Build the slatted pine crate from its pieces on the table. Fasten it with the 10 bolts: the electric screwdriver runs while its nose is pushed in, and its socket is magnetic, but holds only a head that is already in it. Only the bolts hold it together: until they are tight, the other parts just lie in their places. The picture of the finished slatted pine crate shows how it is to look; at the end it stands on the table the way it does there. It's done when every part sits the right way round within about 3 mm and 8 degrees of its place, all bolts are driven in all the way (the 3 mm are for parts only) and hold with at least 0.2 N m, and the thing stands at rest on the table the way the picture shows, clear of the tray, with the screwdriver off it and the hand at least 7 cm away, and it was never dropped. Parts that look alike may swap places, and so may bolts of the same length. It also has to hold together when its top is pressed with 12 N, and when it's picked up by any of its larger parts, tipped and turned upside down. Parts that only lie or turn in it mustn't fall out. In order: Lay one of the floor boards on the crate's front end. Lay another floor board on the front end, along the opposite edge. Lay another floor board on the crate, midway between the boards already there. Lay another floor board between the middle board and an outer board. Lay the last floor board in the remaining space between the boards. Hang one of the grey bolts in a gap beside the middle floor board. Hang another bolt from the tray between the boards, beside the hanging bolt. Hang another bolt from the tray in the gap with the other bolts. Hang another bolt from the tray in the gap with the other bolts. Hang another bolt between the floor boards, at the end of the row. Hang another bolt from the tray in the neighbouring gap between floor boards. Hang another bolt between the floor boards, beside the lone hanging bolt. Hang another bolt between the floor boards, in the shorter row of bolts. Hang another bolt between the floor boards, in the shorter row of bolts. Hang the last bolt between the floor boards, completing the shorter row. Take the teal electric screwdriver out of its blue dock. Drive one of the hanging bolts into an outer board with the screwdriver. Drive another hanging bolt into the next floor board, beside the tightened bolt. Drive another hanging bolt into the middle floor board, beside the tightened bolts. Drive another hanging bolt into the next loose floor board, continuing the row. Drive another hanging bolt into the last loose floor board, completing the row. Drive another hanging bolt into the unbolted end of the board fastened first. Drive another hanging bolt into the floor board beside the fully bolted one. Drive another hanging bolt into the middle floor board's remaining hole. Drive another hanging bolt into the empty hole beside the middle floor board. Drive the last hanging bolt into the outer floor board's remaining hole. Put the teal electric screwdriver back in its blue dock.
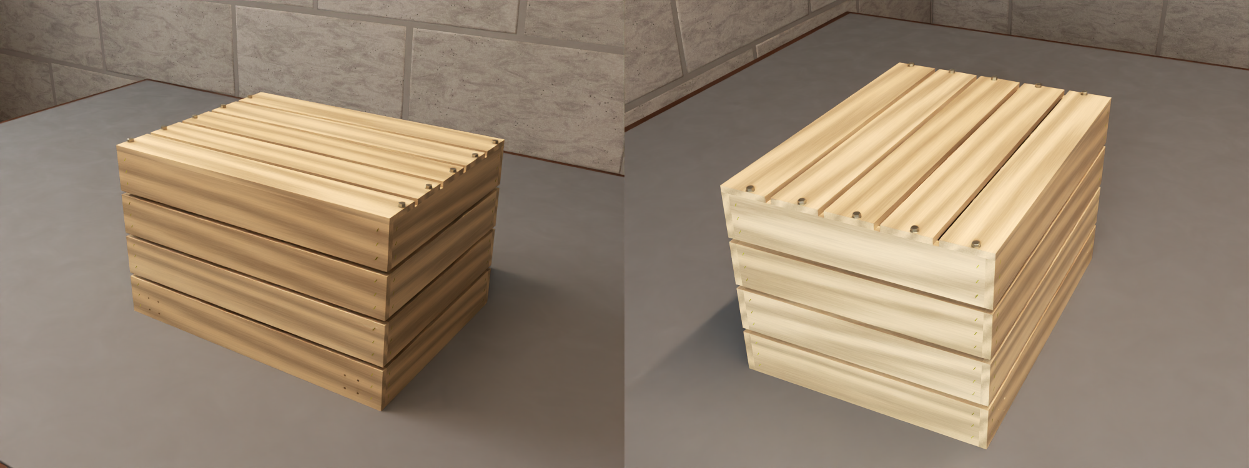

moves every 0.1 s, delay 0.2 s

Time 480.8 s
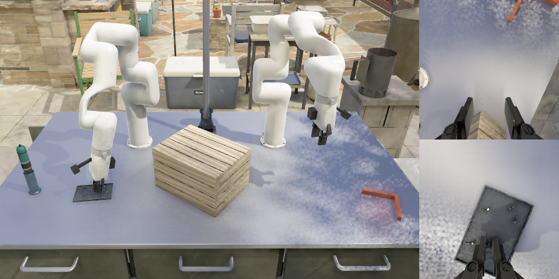C532 R386738534478597487450500587011e408606611 L603686544500600500518500402051e582606647

R500503500
R499502501
hold
hold
